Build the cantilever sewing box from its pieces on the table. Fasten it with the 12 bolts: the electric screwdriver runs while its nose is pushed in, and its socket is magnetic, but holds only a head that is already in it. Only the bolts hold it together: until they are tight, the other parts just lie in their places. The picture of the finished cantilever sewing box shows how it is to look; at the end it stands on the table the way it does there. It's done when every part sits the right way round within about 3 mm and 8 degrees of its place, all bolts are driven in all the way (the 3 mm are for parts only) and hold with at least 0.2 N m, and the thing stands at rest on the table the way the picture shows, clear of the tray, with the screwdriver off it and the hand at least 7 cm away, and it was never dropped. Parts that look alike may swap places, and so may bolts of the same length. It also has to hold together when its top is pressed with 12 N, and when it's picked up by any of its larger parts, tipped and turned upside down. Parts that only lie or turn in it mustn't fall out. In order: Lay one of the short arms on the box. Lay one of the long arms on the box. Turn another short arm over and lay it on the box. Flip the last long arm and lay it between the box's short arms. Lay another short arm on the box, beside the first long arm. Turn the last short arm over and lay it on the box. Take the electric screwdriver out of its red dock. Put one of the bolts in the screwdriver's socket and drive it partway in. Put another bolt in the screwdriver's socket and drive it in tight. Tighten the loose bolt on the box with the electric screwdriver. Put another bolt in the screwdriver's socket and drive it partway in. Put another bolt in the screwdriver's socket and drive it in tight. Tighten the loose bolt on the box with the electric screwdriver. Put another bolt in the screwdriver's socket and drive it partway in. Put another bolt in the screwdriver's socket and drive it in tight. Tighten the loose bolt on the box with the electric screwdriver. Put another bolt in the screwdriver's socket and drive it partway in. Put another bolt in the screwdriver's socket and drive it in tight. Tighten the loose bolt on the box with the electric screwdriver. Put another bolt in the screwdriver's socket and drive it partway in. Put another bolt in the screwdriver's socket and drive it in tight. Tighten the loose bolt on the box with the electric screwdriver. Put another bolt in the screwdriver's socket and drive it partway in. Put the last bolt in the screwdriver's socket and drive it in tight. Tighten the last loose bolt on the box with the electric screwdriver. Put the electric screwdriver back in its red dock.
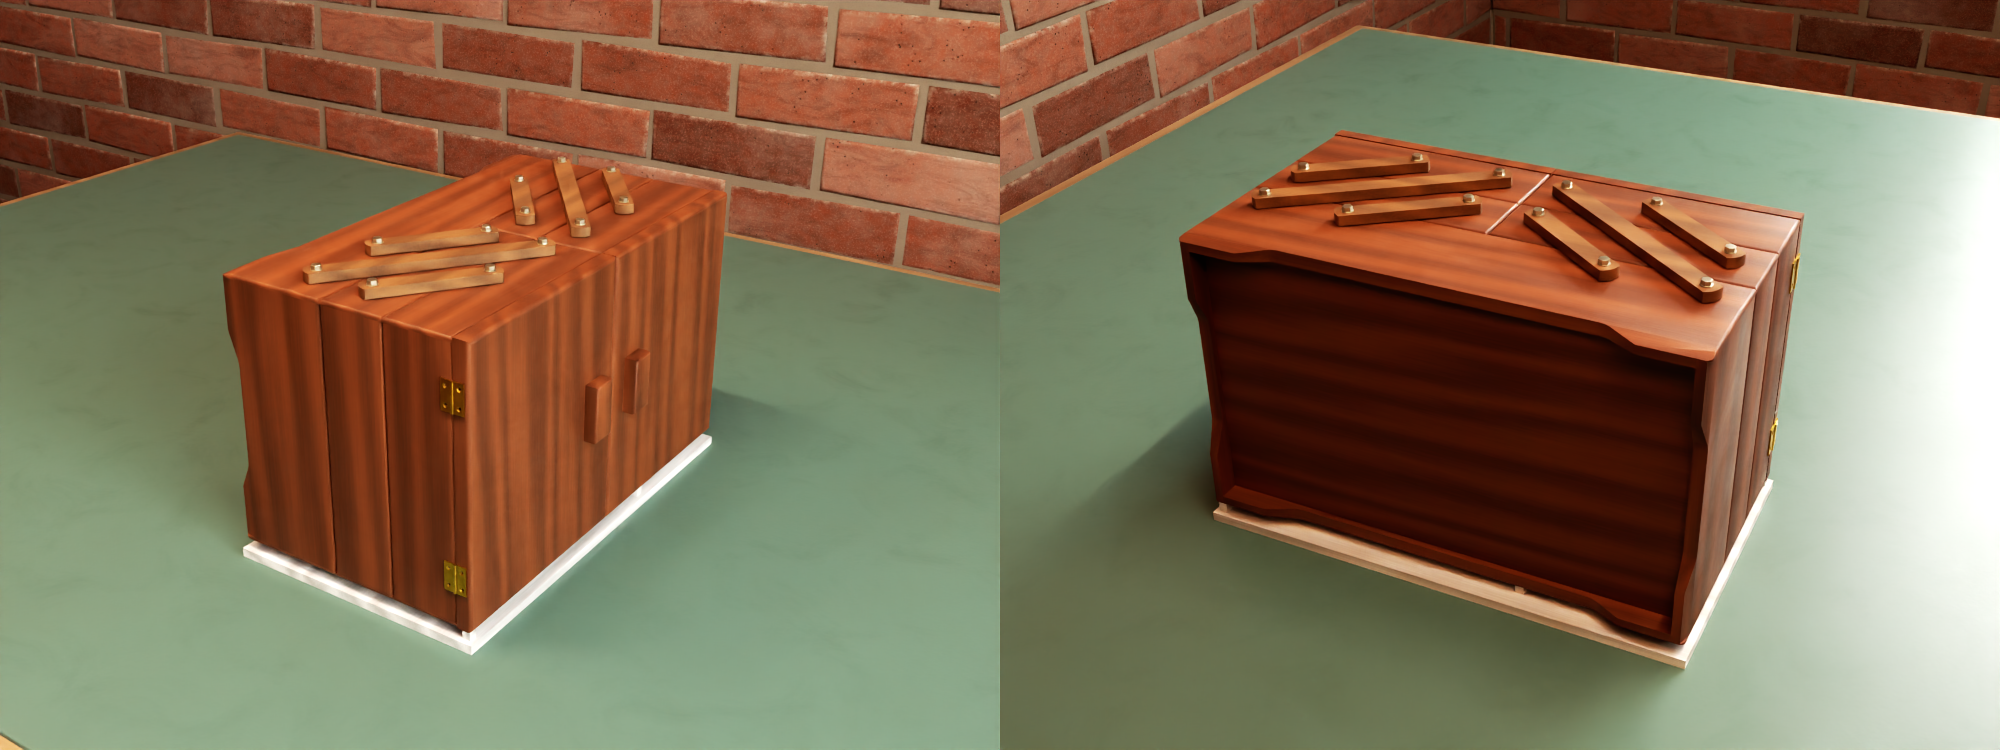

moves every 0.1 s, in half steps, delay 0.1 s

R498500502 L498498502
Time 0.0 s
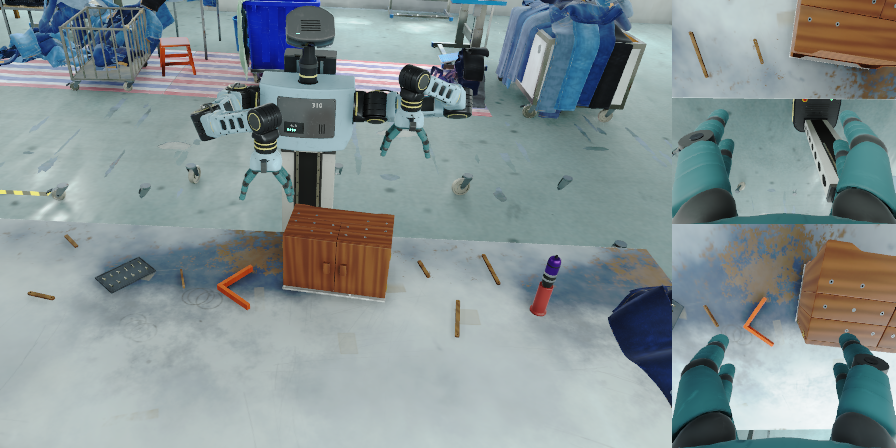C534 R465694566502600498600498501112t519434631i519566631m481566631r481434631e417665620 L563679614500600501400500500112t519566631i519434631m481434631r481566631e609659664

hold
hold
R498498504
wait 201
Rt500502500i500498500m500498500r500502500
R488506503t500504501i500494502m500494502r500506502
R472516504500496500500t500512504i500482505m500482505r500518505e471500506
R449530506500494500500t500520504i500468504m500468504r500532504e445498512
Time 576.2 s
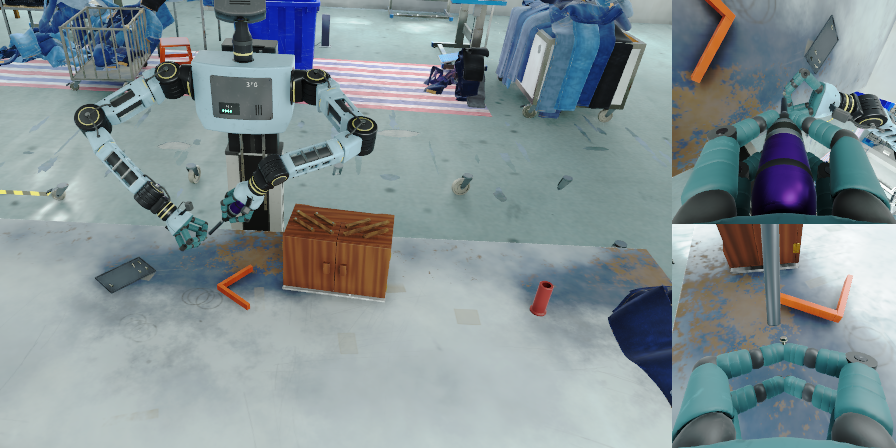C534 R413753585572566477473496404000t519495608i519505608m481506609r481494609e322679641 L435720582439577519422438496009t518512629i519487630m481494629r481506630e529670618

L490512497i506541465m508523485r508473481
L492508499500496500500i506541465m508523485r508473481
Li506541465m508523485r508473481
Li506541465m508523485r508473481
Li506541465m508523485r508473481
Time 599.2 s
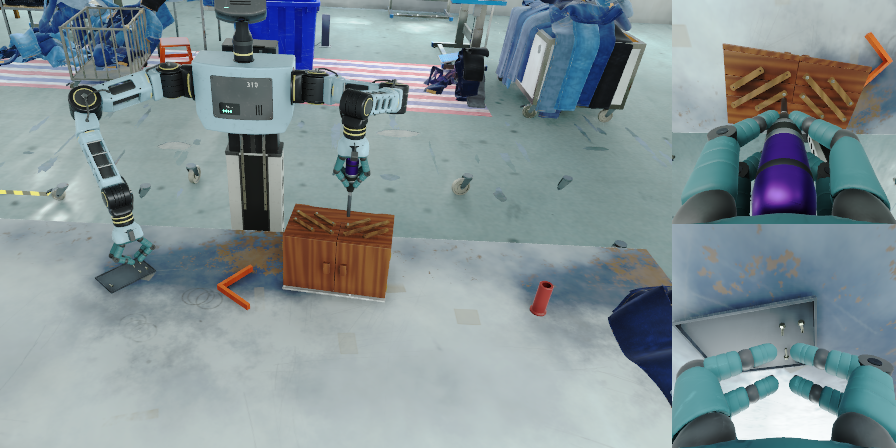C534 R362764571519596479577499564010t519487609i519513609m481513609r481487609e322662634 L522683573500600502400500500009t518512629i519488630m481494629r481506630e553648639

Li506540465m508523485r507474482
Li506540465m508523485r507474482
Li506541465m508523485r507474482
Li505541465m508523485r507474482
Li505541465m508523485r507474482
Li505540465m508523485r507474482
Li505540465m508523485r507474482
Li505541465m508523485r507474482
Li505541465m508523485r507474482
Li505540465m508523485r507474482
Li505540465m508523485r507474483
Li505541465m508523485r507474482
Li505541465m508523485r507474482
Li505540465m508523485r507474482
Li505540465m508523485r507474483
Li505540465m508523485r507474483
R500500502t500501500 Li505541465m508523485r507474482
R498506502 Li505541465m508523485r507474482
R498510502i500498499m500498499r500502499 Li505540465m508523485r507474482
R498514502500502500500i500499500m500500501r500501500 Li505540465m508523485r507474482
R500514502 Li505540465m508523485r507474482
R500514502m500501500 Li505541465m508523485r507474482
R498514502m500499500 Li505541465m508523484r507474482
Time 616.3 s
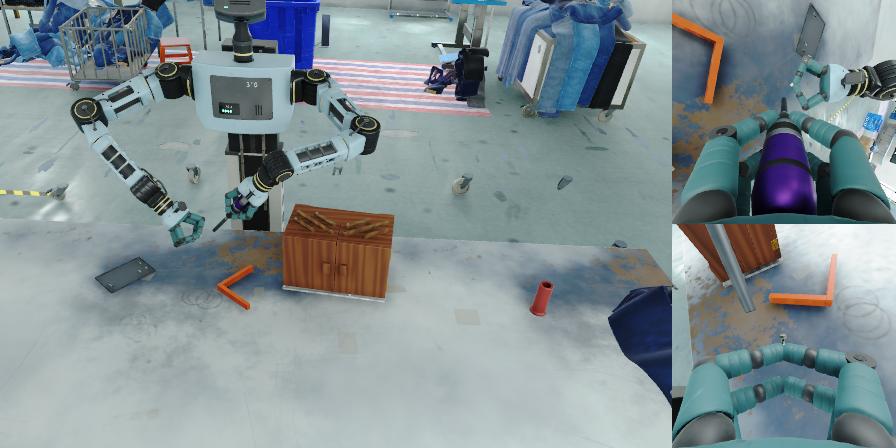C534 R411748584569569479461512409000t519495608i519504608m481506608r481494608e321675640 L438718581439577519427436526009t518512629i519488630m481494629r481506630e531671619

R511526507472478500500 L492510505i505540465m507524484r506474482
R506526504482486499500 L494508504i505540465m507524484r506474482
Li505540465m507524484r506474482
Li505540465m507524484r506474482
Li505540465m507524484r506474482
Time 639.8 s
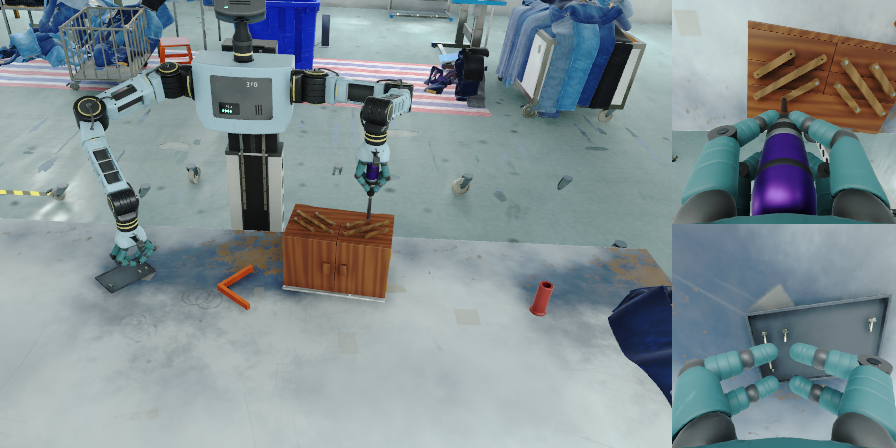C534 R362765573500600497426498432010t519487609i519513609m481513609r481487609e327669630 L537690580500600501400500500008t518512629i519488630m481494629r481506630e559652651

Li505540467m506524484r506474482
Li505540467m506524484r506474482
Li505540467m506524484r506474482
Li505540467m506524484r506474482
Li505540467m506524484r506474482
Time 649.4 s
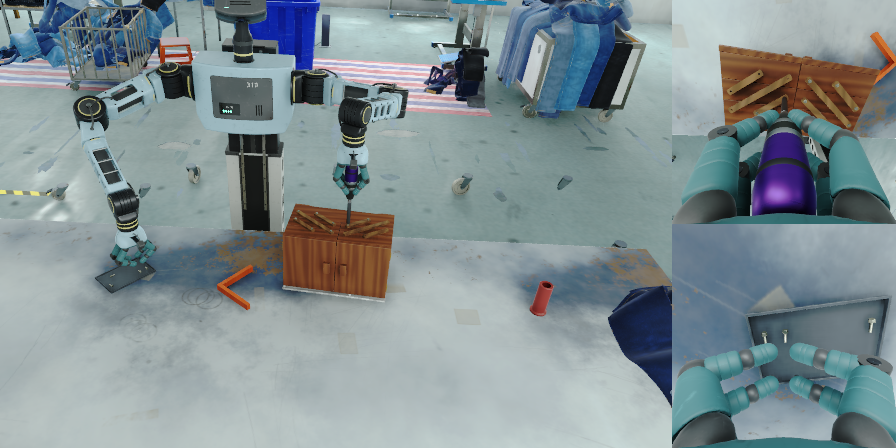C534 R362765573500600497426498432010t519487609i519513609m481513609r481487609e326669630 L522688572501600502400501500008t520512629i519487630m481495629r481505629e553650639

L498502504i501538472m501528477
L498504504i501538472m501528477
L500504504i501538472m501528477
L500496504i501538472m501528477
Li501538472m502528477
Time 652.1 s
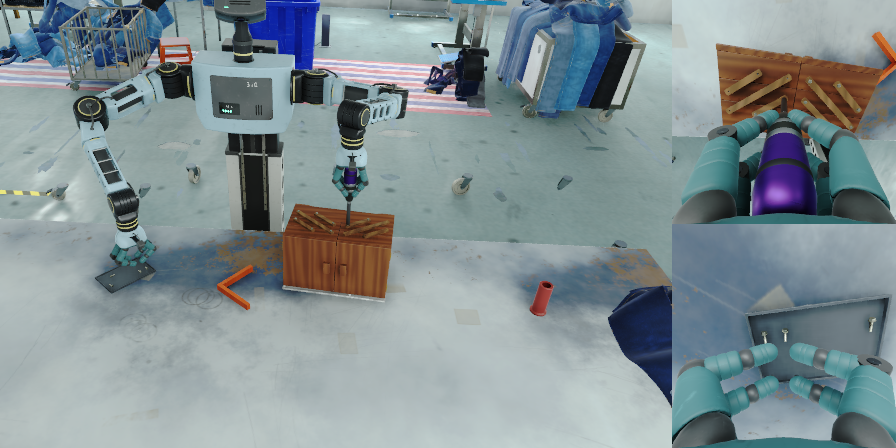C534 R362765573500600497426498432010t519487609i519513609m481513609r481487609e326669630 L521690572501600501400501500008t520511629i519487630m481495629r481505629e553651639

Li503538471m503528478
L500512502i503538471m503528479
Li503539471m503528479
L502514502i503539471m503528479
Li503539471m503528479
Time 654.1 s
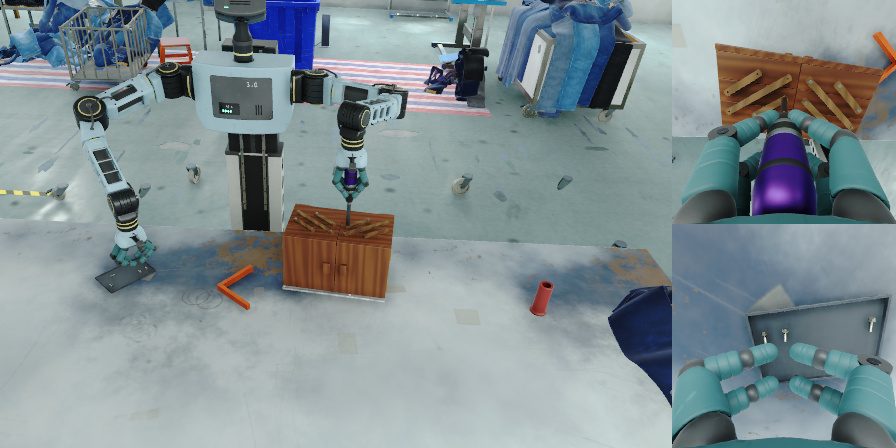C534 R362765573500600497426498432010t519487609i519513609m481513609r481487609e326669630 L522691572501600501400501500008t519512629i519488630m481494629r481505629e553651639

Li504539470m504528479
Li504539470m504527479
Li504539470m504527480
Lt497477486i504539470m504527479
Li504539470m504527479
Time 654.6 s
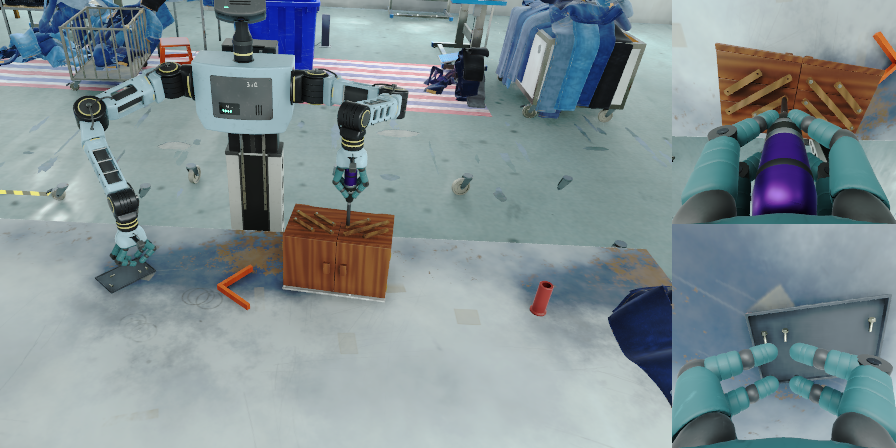C534 R362765573500600497426498432010t519487609i519513609m481513609r481487609e326669630 L522691572501600501400501500008t520511629i519487630m481495629r481505629e553651639

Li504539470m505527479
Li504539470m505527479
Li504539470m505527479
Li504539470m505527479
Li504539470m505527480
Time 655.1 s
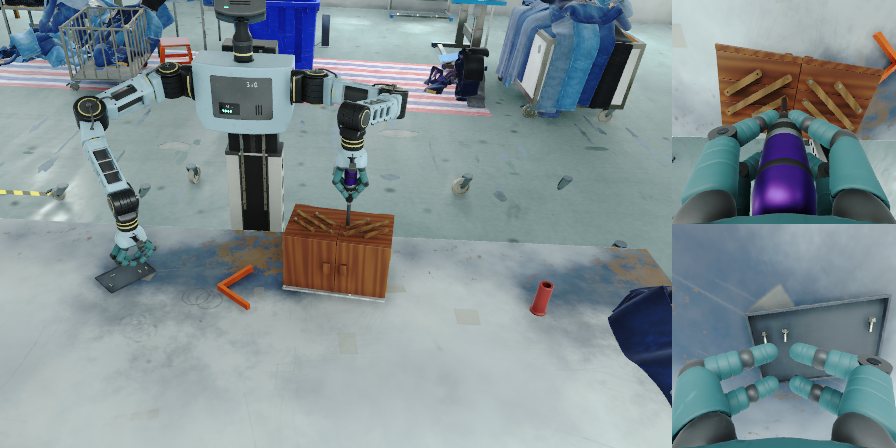C534 R362765573500600497426498432010t519487609i519513609m481513609r481487609e326669630 L522691572501600501400501500008t519512629i519487630m481494629r481504629e553651639

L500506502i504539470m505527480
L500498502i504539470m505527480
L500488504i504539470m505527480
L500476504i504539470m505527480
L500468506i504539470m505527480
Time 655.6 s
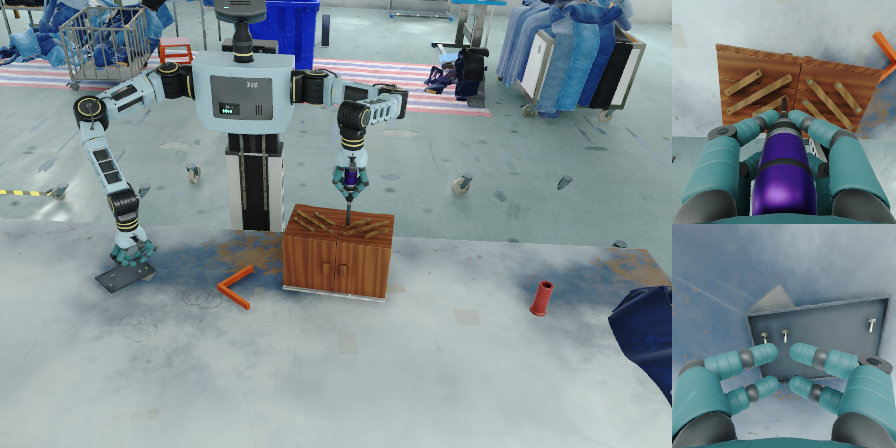C534 R362765573500600497426498432010t519487609i519513609m481513609r481487609e326669630 L522690572501600501400501500008t519512629i519487630m481494629r481505629e553651639

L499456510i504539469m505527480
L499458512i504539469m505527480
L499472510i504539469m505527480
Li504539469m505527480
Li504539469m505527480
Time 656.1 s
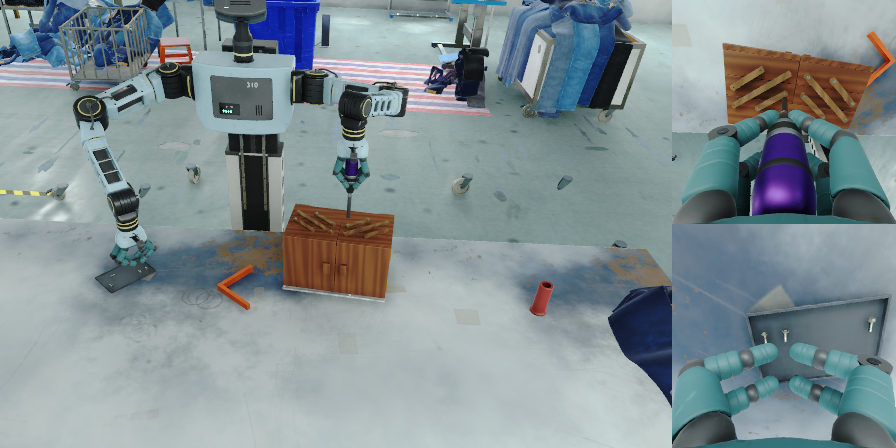C534 R362765573500600497426498432010t519487609i519513609m481513609r481487609e326669630 L522683573501600502400501500008t519512629i519487630m481494629r481505629e553649639

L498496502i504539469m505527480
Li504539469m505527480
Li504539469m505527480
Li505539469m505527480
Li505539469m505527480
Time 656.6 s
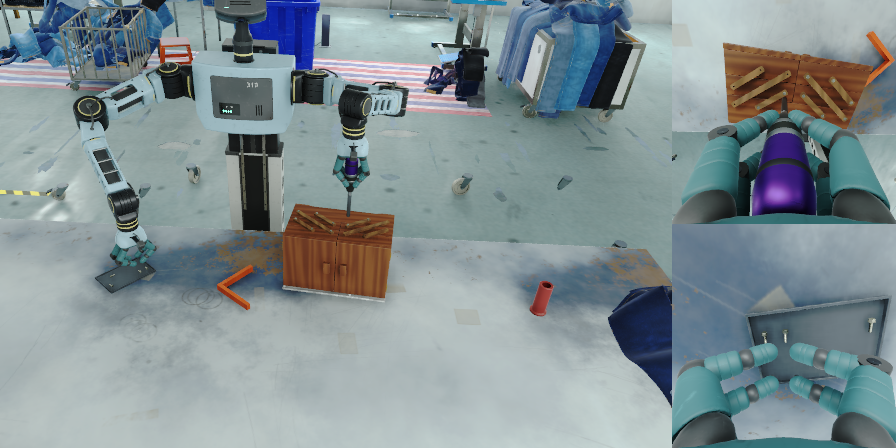C534 R362765573500600497426498432010t519487609i519513609m481513609r481487609e326669630 L522683573501600502400501500008t519512629i519487630m481494629r481504629e553649639

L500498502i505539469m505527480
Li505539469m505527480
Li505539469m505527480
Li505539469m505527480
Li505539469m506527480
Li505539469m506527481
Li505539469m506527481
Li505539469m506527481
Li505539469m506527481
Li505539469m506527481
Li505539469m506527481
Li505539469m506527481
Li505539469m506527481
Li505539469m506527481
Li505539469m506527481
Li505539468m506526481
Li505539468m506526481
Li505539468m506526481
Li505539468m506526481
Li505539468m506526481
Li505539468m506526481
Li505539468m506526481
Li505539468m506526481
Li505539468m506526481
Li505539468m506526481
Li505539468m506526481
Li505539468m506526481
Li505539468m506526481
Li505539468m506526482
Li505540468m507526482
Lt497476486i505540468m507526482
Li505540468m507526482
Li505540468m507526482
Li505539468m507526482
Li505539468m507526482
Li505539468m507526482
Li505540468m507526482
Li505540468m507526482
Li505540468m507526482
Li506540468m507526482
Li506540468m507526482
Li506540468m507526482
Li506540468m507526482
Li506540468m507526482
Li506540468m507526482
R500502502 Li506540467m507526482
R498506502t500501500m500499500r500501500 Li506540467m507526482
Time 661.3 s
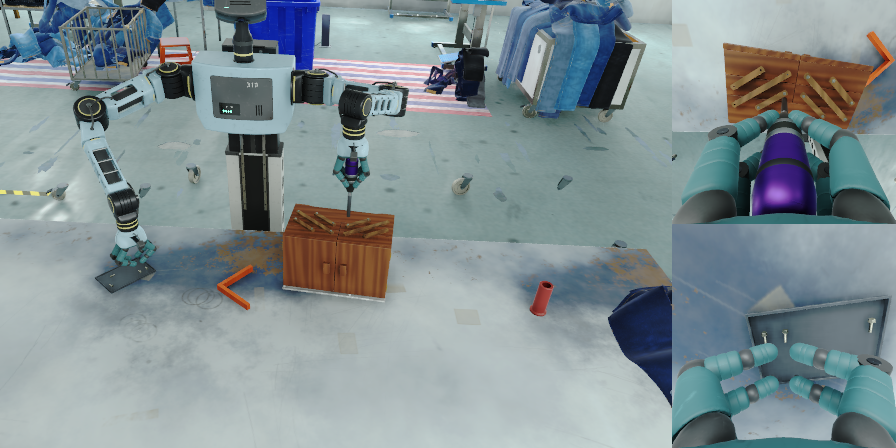C534 R362765573500600497426498432010t519487609i519513609m481513609r481487609e326669630 L522683573501600502400501500008t519512630i519488630m481494629r481504629e553649639

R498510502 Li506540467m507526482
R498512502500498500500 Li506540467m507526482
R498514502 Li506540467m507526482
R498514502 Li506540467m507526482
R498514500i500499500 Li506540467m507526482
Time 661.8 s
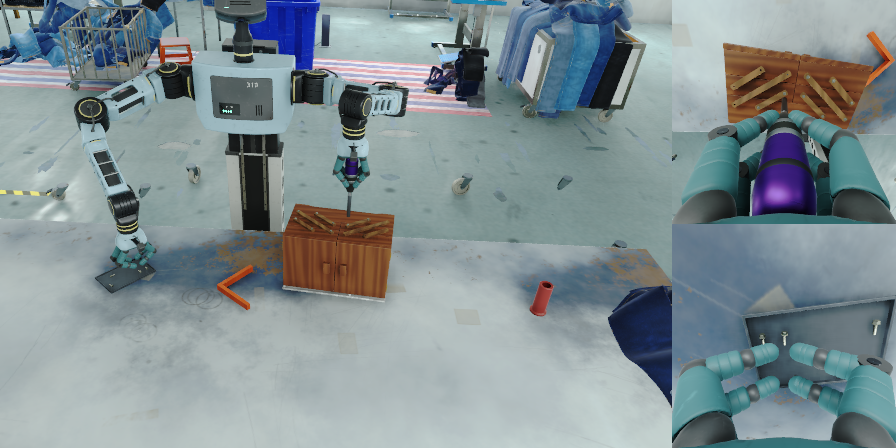C534 R362768573500600498427498432009t519488609i519513609m481512609r481488609e327670630 L522683573501600502400501500008t519512630i519488630m481494629r481504629e553649639

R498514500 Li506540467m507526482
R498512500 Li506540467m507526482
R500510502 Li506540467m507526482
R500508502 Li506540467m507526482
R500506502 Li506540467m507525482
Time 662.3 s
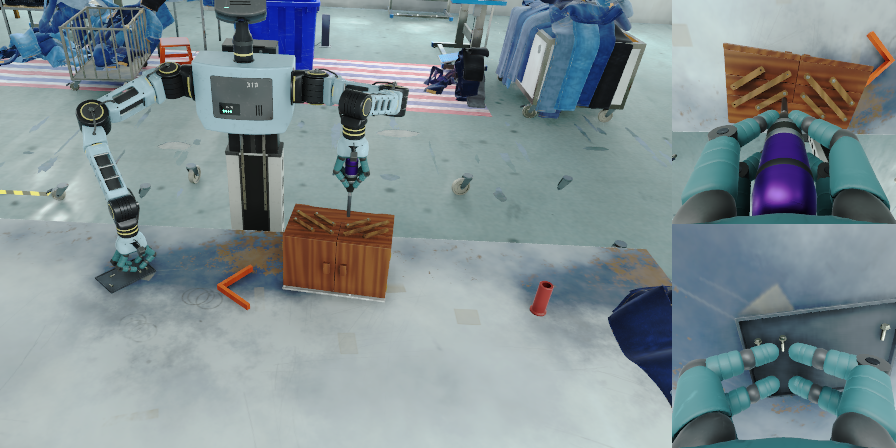C534 R362771572500600498427498432008t519488609i519512609m481512609r481488609e328671629 L522683573501600502400501500008t519512630i519488630m481494629r481504629e553649639

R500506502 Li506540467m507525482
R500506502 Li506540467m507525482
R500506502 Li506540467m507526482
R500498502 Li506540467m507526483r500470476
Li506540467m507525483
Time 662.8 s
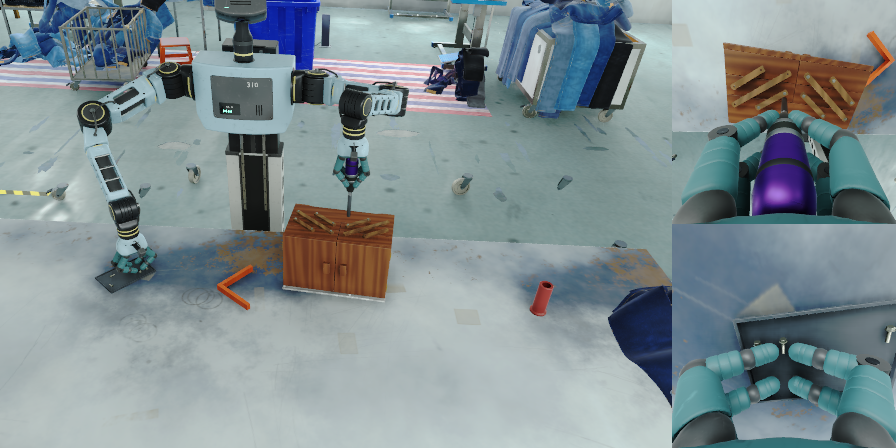C534 R362772572499600498427498432008t519488609i519512609m481512608r481488608e329672629 L522683573501600502400501500008t519512630i519488630m481494629r481504629e552649639

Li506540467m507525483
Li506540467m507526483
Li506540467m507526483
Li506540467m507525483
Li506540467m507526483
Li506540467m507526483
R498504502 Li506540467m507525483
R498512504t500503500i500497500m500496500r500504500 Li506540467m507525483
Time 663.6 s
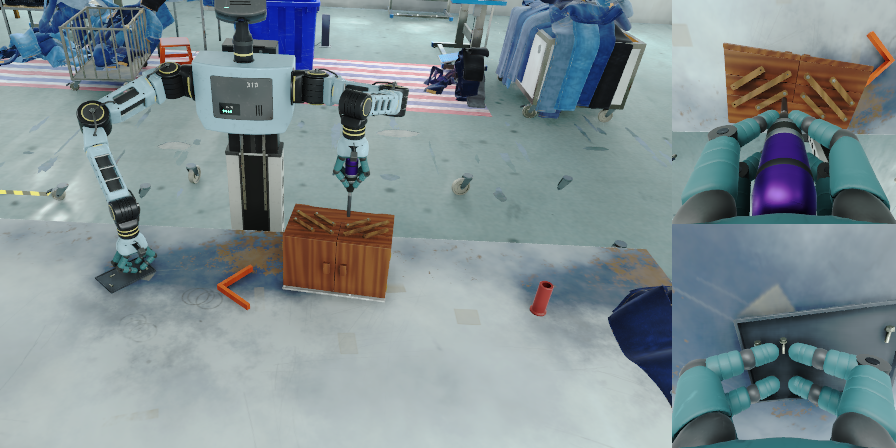C534 R362772572500600498427498432008t519488609i519512609m481512609r481488609e329672629 L522683573501600502400501500008t519512630i519488630m481494629r481504629e553649639

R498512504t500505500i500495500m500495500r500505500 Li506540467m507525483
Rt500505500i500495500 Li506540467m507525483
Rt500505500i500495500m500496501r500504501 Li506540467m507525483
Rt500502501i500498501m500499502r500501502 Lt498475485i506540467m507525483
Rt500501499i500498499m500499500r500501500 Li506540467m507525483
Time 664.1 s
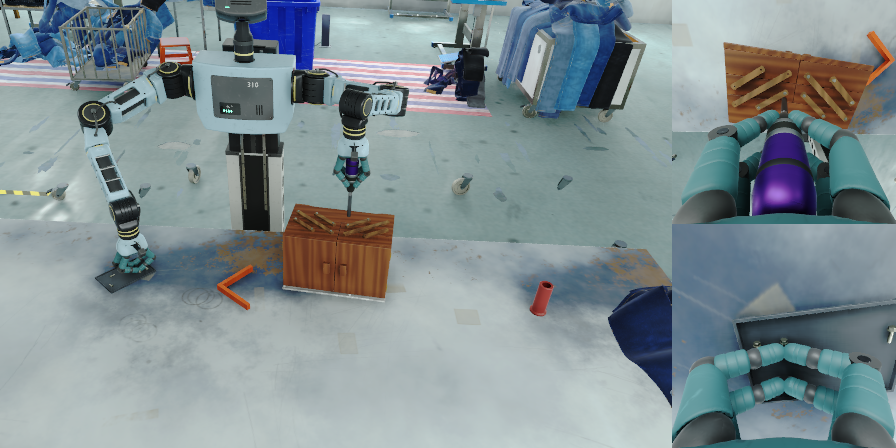C534 R362772573499600498427498432000t519494609i519506609m481506607r481494607e329672629 L522683573501600502400501500008t519512630i519488630m481494629r481504629e552649639

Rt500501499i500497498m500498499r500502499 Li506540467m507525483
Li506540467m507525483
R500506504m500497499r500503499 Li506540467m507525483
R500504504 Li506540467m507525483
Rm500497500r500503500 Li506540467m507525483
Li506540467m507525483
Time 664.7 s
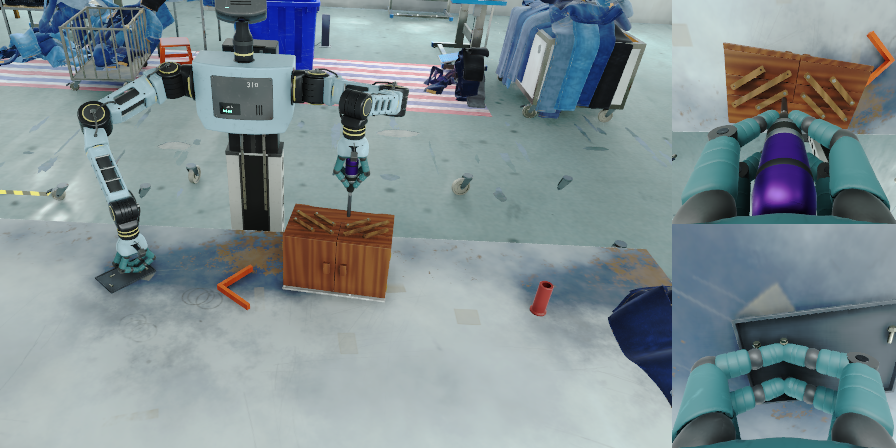C534 R362772573499600498427498432000t519495608i519505608m481506607r481494607e329672629 L522683573501600502400501500008t519512630i519488630m481494629r481504629e552649639

R498502504t500501499 Li506540467m507525483
Li506540466m507525483
R498502504t500502499m500497499r500503499 Li506540466m507525483
R498500504i500497498m500496498r500504498 Li506540466m507525483
Li506540466m508525483
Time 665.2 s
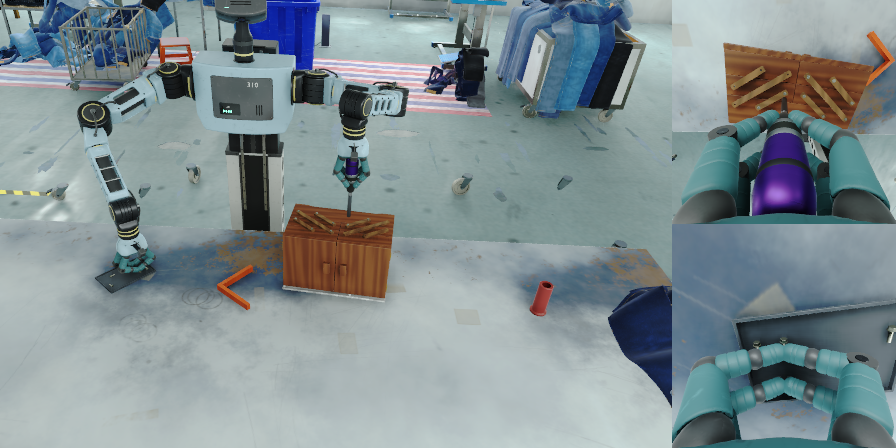C534 R362772573499600498427498432000t519495608i519505608m481506607r481494607e329672629 L522683573501600502400501500008t519512630i519488630m481494629r481504629e552649639

R498498504t500503498i500496497m500495497r500505497 Li506540466m508525483
R500498504 Li506540466m508525483
Li506540466m508525483
R500496502 Li506540466m508525483
R500494502 Li506540466m508525483
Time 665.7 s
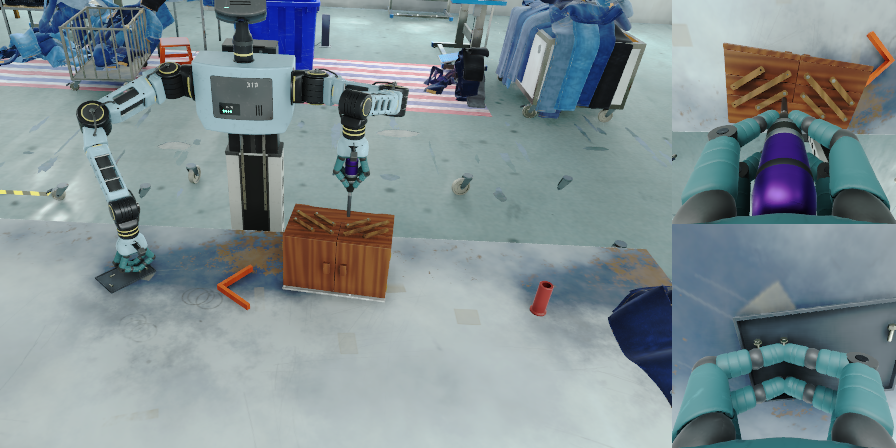C534 R362772573500600498427498432000t519495608i519505608m481506608r481494608e328672629 L522683573501600502400501500008t519512630i519488630m481494629r481504629e552649639

R500492502 Li506540466m508525483r501470476
R500488502 Li506540466m508525483r501470476
R498484504 Li506540466m508525483r501470476
R500480504 Li506540466m508525483r501470476
R500480504 Li506540466m508525483r501470476
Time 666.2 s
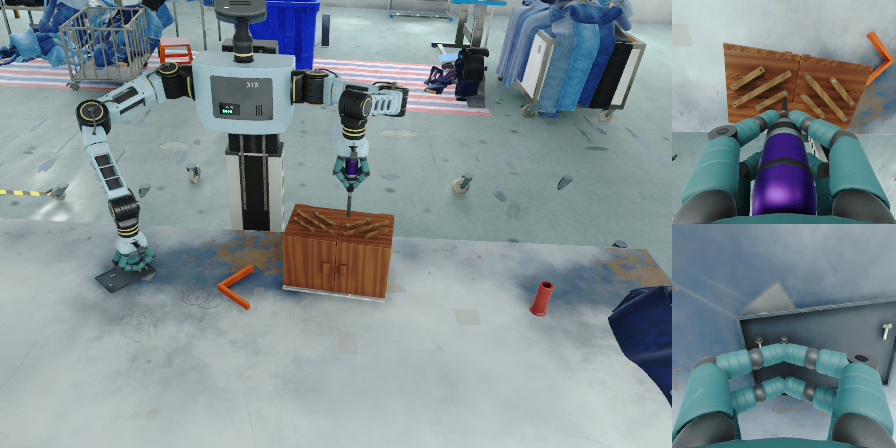C534 R362770573500600497427498432000t519495608i519505608m481506608r481494608e327671630 L522683573501600502400501500008t519512630i519488630m481494629r481504629e553649639

R500484502 Lt497475485i506540466m508525483r501470476
Li506540466m508525483r501470476
Li506540466m508525483r501471476
R500498502 Li506540466m508525483r501471476
Li506540466m508525483r501471476
R500498502 Li506540466m508525483r501471476
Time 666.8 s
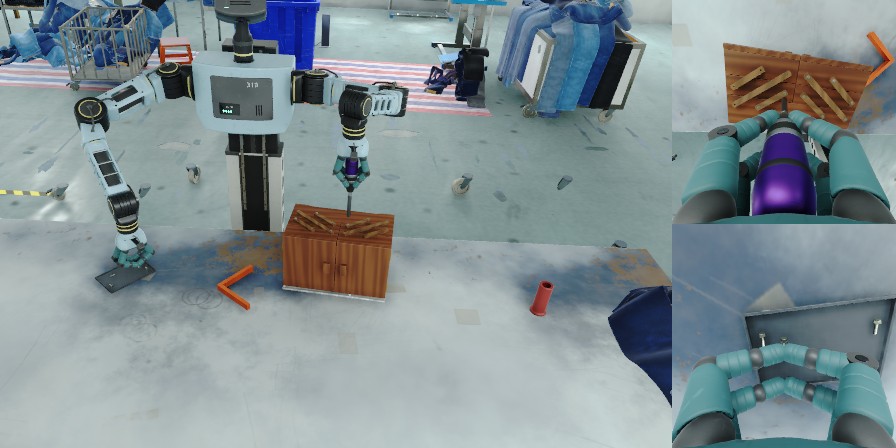C534 R362767573500600498427498432000t519495608i519505608m481506608r481494608e327670630 L522683573501600502400501500008t518512630i519488630m481494629r481504629e553649639

Li506540466m508525484
Li506540466m508525484
Li506540466m508525484r501471477
Li506540466m508525484r501471477
Li506540466m508525484r501471477
Li506540466m508525484r501471477
Li506540466m508525484r501471477
R500498502 Li506540466m508525484r501471477
R504486502498498498500 L482496505500500504500i506540466m508525484r501471477
R510470505498494494500 L461496505501500508500i506540466m508525484r501471477
R521460508495490488500 L433494509503500512500i506540466m508525484r501471477
R535462513493486481500 L413494513505500516500i506540466m508525484r501471477
R545470514492484477500 L395494514506500521500i506540466m508525484r501471477
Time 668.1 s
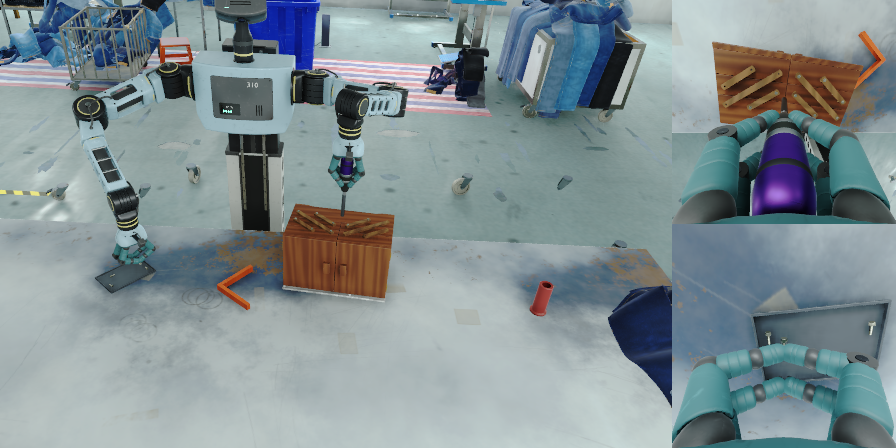C534 R364763574504600496429500429000t519495608i519505608m481506608r481494608e324668633 L515683574496600503400496500008t518512630i519488630m481494629r481504629e551650636

R553476514492482475500 L385496513506500523500i506540466m508525484r501471477
R557480515492482473500 L379496512508502525500i506540466m508525484r501471477
R559482515490482473500 L377496512508502527500i506540466m508525484r501471477
R557484517490482475500 L376494514506500527500i506540466m508525484r501471477
R557484517488482475500 L376496514506500527500i506540466m508525484r501471477e467502463
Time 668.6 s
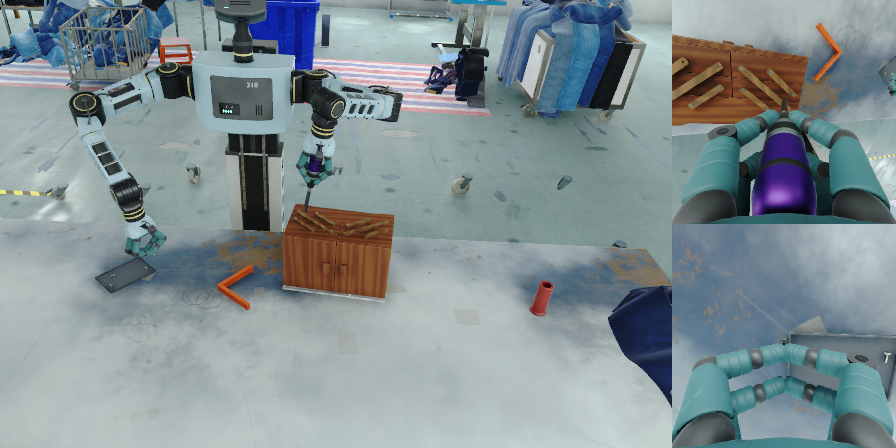C534 R376758576522597491440506420000t519495608i519505608m481506608r481494608e322668636 L490683576480598508402480500008t518512630i519488630m481494629r481504629e545651629

R557484517488482475500 L378494514506500527500i506540466m508525484r501471477
R555484516486482475500 L380496515508500527500i506540466m508525484r501471477
R557486519486484475500 L383508513508500527500i506540466m508525484r501471477
R557484519484484475500 L387526511508500529500i506540466m508525484r501471477
R557482519484484475500 L399552510508500529500i506540466m508525484r501471477
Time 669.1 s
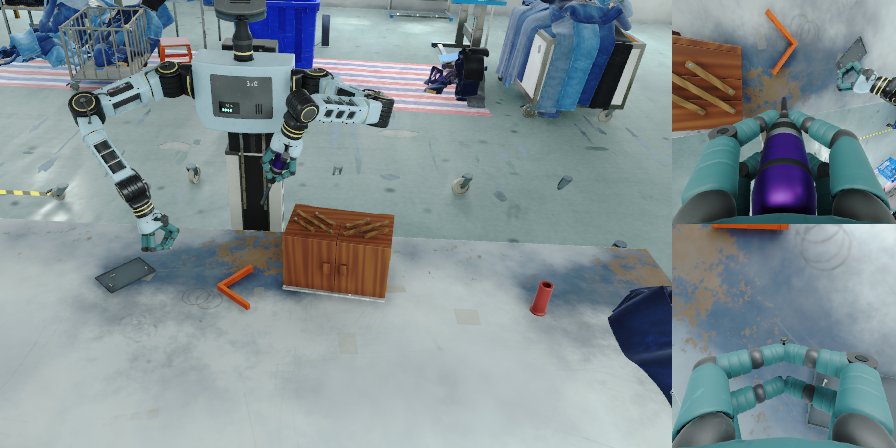C534 R389755579540591486452508413000t519495608i519505608m481506608r481494608e320669638 L464683578463592513407463499008t518512630i519488630m481494629r481504629e538653621

R557480517484484475500 L415574507506500531500i506540466m508525484r501471477
R559482517484484475500 L431592507506500529500i506540466m508525484r501471477
R559482515484484477500i500496498 L443602508506500529500i506540466m508525484r501471477
R559484517482486476500 L451604510506500525500i506540466m508525484r501471477
R557484517482486476500 L453598510504498520500i506540466m508525484r501471477e488552501
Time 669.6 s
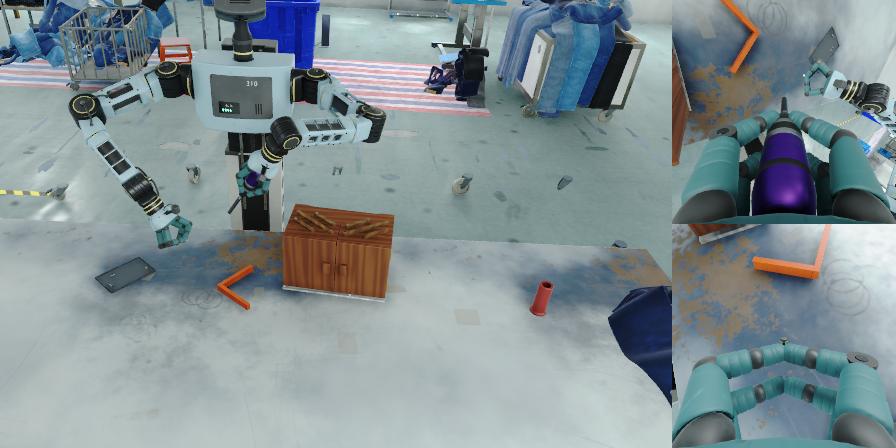C534 R401751582557580482463505407000t519495608i519505608m481506608r481494608e320672640 L447700579445582518417445496008t518512630i519488630m481494629r481504629e534665620

R555488516482486476500 L453586512503498514500i506540466m508525484r501471477
R553494516482486476500 L455574512i506540465m508525484r501471477
R541508513483490481500 L461558513500500504500i506540465m508525484r501471477
R527522508487494487500 L469546514i506540465m508525484r501471477
R514522505493496491500 L481528511498500502500i506540465m508525484r501471477
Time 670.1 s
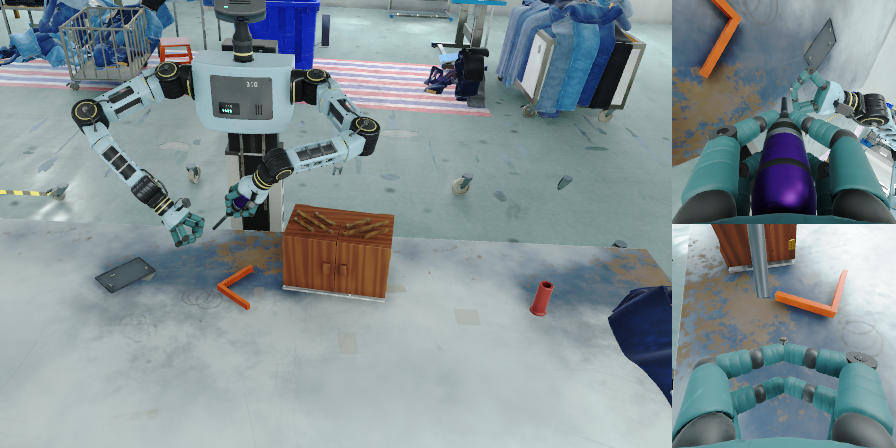C534 R412750584570568478472498404000t519495608i519505608m481506608r481494608e321677641 L437717582439577520421439495008t518512630i519488630m481494629r481504629e530672619

L491514507i506540465m508525484r501471477
Li506540465m508524484r501471477
Li506540465m508524484r501471477
Li506540465m508524484r501471477
Li506540465m508524484r501471477
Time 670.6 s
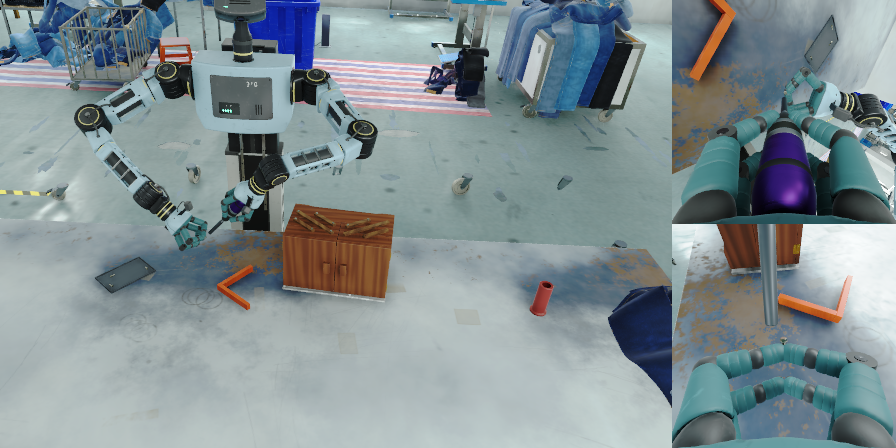C534 R413752585572566478473497404000t519495608i519505608m481506608r481494608e322679641 L435720582438576520422438495008t518512630i519488630m481494629r481504628e530673619

Li506540465m508524484r501471477
Li506540465m508524484r501471477
Li506540465m508524484r501471477
Li506540465m508524484r501472477
Li506540465m508524484
Li506540465m508524484
Li506540465m508524484
Li506540465m508524484r501472478
Li506540465m508524484r501472478
Li506540465m508524484r501472478
Li506540465m508524484r501472478
Li506540465m508524484r501472478
Li506540465m508524484r501472478
Li506540465m508524484r501472478
Li506540465m508524484r501472478
Li506540465m508524484r501472478
L500498502i506540465m508524484r501472478
L496500498t498475484i506540465m508524484r501472478
L491504491496502500500i506540465m508524484r501472478
L489508491i506540465m508524484r501472478
L489508493496502502500i506540465m508524484r501472478
R502498502 L492506499i506540465m508524484r501472478
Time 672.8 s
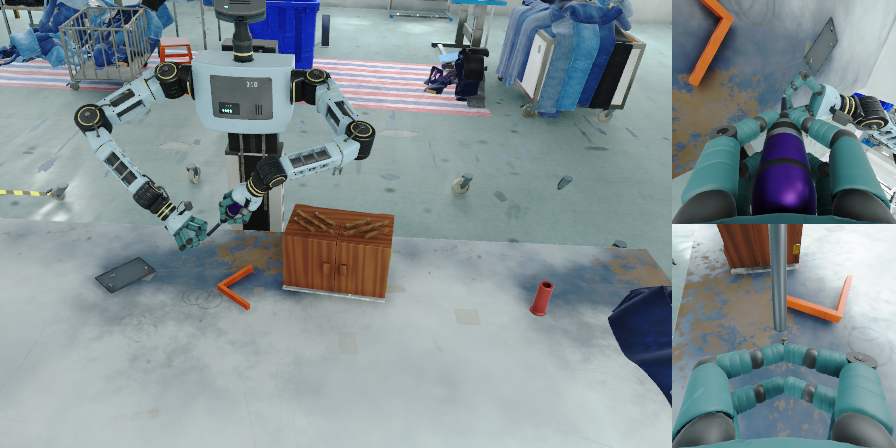C534 R413752585572566478473497404000t519495608i519505608m481506608r481494608e322679641 L433721581439577519422438497008t518512630i519488630m481494629r481504628e528674618

Li506540464m508524484r501472478
Li506540464m508524484r501472478
Li506540465m508524485
Li506540465m508524485
Li506540465m508524485
Li506540465m508524485
Li506540465m508524485
Li506540465m508524485
Li506540465m508524485
Li506540465m508524485
Rt500503498i500495497m500494497r500506497 Li506540465m508524485
R500496502t500505496i500492494m500491494r500509494 Li506540465m508524485
R500496500t500506495i500490492m500489492r500511492 Li506540465m508524485r501472479
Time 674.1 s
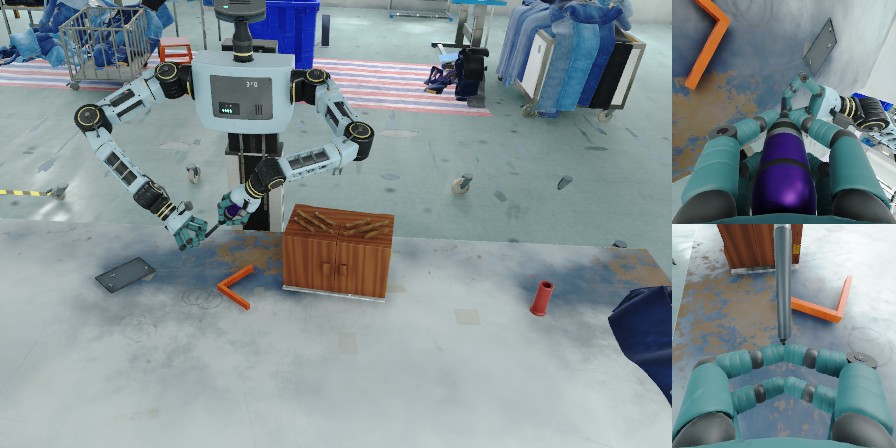C534 R413752585572566478473497404000t519495608i519504608m481506608r481495608e322679641 L433722581438576519422437497008t518512630i519488630m481494629r481504628e527675618

R500496500t500507494 Li506540465m508524485r501472479
Rt500506495i500491493r500510492 Li506540465m508524485r501472479
R502496502t500504497i500494496m500493495r500507495 Li506540465m508524485r501472479
R502496504t500502499i500497499m500496498r500504498 Li506540465m508524485r501472479
Ri500498499m500497498r500503498 Li506540465m508524485r501472479
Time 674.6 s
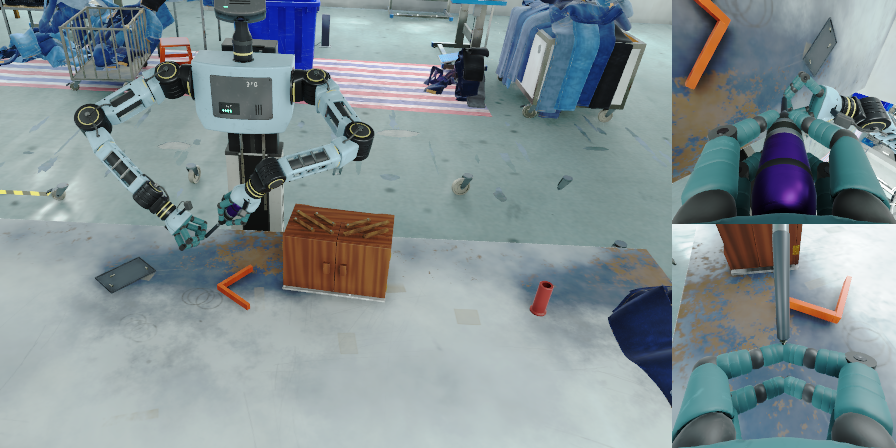C534 R413752584572566478474497404000t519495608i519504608m481506608r481495608e322679641 L433722581438576519422437497008t518512630i519488630m481494629r481504628e527675618

R500496504 Li506540465m508524485r501472479
Li506540465m508524485r501472479
R500496500 Li506540465m508524485r501472479
R502496500 Li506540465m508524485r501472479
R504498498 Li506540465m508524485r501472479
Li506540465m508524485r501472479
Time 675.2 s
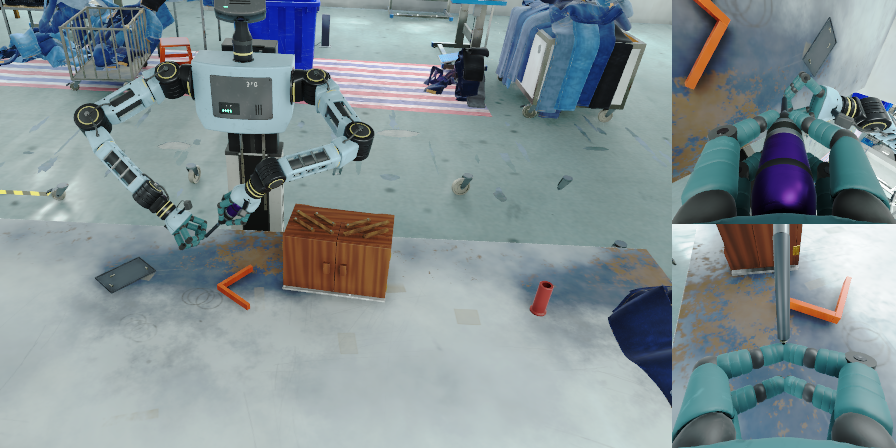C534 R413751584572566478474497404000t519495608i519504608m481506609r481494609e322679641 L433721581438576519422437497008t518512630i519488630m481494629r481504629e527675618

Ri500497498m500496497r500504497 Li506540464m508524485r501472479
R502498504t500503498m500495497r500505497 L502496502500502498500i506540464m508524485r501472479
Ri500496497m500494496r500505496e501494492 Li506540464m508524485r501472479
R502498504t500504497i500495496r500506495 Li506540464m508524485r501472479
R502496502m500493495 L500498502500500500500i506540464m508524485r501472479
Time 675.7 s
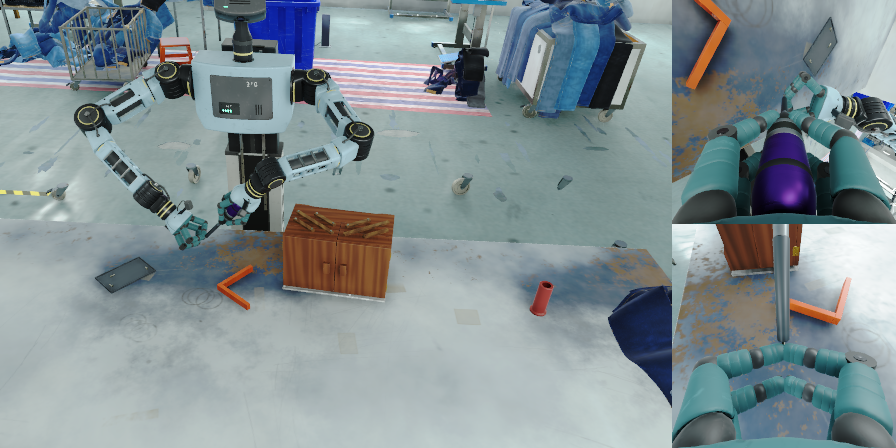C534 R413751584572566478473497404000t519495609i519504609m481506609r481494609e322678640 L433722581439577519422438498008t518512630i519488630m481494629r481504629e527675617

Ri500494496r500507495 Li506540464m508524485r501472479
Rt500505496i500493494m500492494 Li506540464m508524485r501472479
Rr500508494 Li506540464m508524485r501472479
R502498502i500492494 Li506540464m508524485r501472479
Rt500506495i500492493m500491493r500509493 Li506540464m508524485r501472479
Ri500491493m500490492r500510492 Li506540464m508524485r501472479
Ri500491492 Li506540464m508524485r501472479
Rt500507494m500490491r500511491 Li506540464m508524485r501472479
Ri500490491m500489491 Li506540464m508524485r501472479
L502498502502496498500i506540464m508524485r501472479
